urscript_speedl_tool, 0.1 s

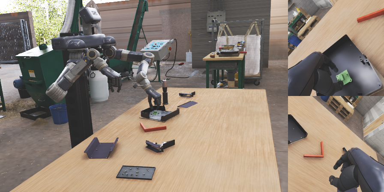R -186 329 1564, 0 100 0, 93 0 -36, 9, tips 15 30 124, 15 64 126, 6 43 74, -10 40 66, -21 39 60. L 42 527 1821, 2 100 0, -80 2 60, 14, tips 15 -26 124, 15 -67 125, 7 -44 74, -10 -40 66, -21 -39 59. Base. Camera 580, -1 23 97, 100 6 0

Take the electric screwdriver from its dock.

speedl(in_tool([0.000, 0.000, 0.000, 0.00, 0.00, 0.00]), a=5) # right
rq_move(230) # right
set_thumb([0.000, 0.000, 0.000]) # right
set_index([0.000, 0.000, 0.000]) # right
set_middle([0.000, 0.000, 0.000]) # right
set_ring([0.000, 0.000, 0.000]) # right
set_little([0.000, 0.000, 0.000]) # right
speedl(in_tool([0.003, 0.002, -0.074, 0.00, 0.00, 0.00]), a=5) # left
rq_move(213) # left
set_thumb([0.000, 0.000, 0.000]) # left
set_index([0.000, 0.000, 0.000]) # left
set_middle([0.000, 0.000, 0.000]) # left
set_ring([0.000, 0.000, 0.000]) # left
set_little([0.000, 0.000, 0.000]) # left
set_base([0.000, 0.000, 0.00])
